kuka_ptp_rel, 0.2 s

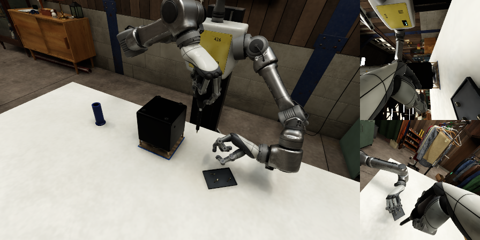R joints 89 20 -45 84 80 -80 10, 651 153 322, 0 1 -100, 36 93 1, 27, tips 15 27 134, 26 70 136, 8 70 135, -12 47 60. L joints 29 46 -7 90 124 -80 -123, 638 233 93, 52 -72 -46, 66 68 -31, 4, tips 17 -36 122, 19 -66 124, 7 -47 80, -11 -43 71. Torso joints 610. Base. Camera 1117 276 599, -73 -30 -62, -43 90 7

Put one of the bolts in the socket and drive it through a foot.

R: PTP_REL {A1 0.59, A2 3.83, A3 0.37, A4 4.00, A5 -2.39, A6 -2.70, A7 9.86}
R: GRIP(12.0)
L: PTP_REL {A1 -0.28, A2 2.49, A3 -2.16, A4 1.59, A5 0.11, A6 6.15, A7 12.71}
